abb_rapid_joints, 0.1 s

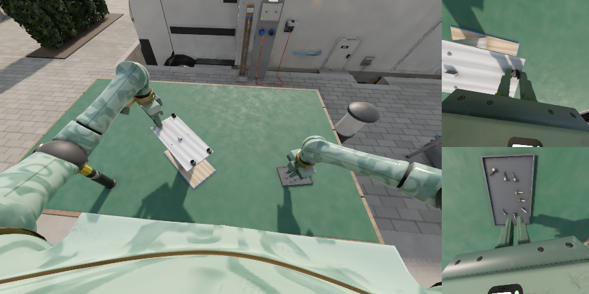R joints 54 50 -86 94 83 -78 140, 404 -284 53, 0 0 -100, -93 -36 0, 10. L joints 48 35 -35 83 99 -134 -149, 514 314 210, 0 1 -100, 67 74 0, 19. Torso joints 412. Base. Head 5 57. Camera 112 6 676, 55 5 -84, 9 -100 0
T_ROB_R: MoveAbsJ [54.3,50.0,-86.3,93.9,83.3,-77.8,140.1], vmax, fine, tool0;
T_ROB_R: g_MoveTo 9.6;
T_ROB_L: MoveAbsJ [48.4,35.2,-35.0,82.8,99.4,-133.6,-148.9], vmax, fine, tool0;
T_ROB_L: g_MoveTo 18.8;
Set_torso [412.4];
Set_base [0.0,0.0,0.0];
Set_head [5.4,56.8];

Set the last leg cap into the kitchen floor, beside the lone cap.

T_ROB_R: MoveAbsJ [54.4,49.9,-86.3,93.8,83.3,-77.8,140.1], vmax, fine, tool0;
T_ROB_R: g_MoveTo 9.8;
T_ROB_L: MoveAbsJ [48.2,35.0,-34.9,82.6,98.8,-133.2,-149.4], vmax, fine, tool0;
T_ROB_L: g_MoveTo 0.0;
Set_base [0.0,-0.1,0.0];
